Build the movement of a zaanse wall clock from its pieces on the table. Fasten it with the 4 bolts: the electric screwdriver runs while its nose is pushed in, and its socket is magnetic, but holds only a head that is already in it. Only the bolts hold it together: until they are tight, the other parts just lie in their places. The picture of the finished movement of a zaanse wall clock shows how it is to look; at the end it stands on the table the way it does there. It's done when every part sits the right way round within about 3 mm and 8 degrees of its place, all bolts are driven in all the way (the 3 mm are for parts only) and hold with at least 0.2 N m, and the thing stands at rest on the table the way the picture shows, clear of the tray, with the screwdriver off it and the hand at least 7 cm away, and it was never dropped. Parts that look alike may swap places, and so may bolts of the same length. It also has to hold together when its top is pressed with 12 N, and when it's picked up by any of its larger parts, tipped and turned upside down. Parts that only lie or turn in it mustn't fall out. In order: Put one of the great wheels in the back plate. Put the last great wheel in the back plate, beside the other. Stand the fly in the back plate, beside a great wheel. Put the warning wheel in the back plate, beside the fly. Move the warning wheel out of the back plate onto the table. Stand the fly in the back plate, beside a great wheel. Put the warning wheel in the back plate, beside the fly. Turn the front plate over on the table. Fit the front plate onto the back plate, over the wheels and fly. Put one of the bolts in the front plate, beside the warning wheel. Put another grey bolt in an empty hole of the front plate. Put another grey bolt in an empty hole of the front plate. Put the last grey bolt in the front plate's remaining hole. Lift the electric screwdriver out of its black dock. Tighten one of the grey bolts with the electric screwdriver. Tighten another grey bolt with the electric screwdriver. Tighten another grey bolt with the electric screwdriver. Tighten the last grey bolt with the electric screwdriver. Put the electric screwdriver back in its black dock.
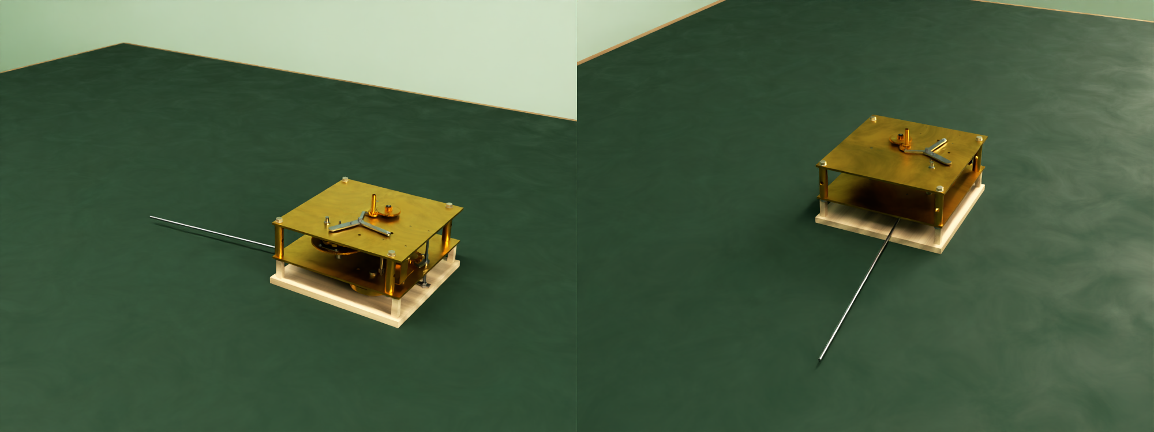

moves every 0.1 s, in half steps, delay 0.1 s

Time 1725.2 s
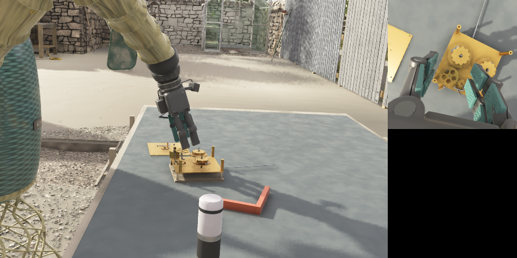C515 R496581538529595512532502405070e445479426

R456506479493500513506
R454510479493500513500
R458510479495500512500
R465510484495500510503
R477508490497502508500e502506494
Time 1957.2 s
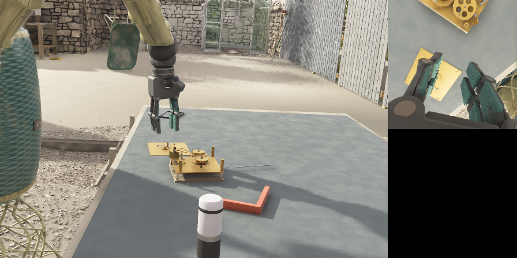C515 R481579562505600502407505463043e444456465

R497502540500560504500
R495504540500558504497e492482561
R496514534500550504500
R498530526500540504500
R499540520500526502500
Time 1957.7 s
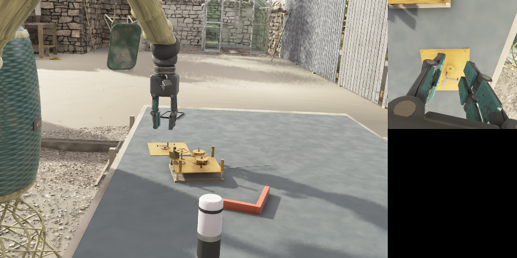C515 R480580572501600500401501517035e442451484

R499542512500514500500
R498536504500506500500
R500524500
R500512500
hold
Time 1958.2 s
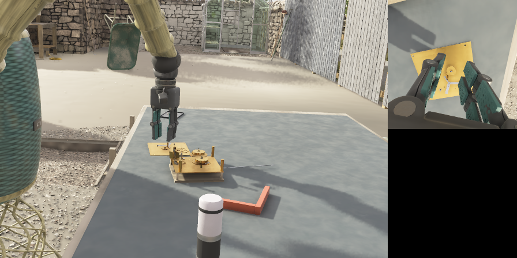C515 R480591575500600499405500531035e445453493

hold
hold
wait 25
R500500500500500500503
R498504500500500500503
R498510500502500500494
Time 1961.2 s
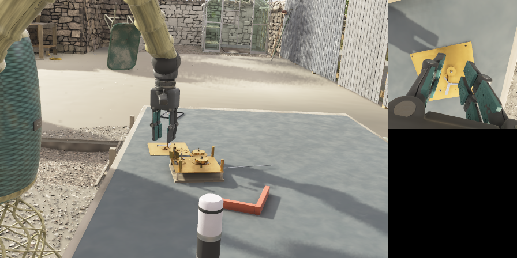C515 R480591575500600500405500530038e445453493

R498520500502500502500
R498526500
R498530500
R498528500502500500500
R498520500
